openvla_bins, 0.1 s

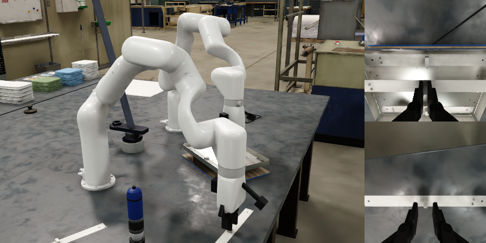R 139 284 1109, 1 95 32, -54 28 -79, 28. L 204 74 1556, 0 95 33, 47 29 -84, 7. Camera 1432, -1 -95 -32

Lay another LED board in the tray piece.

128 128 128 128 128 128 80 128 134 130 128 128 128 0
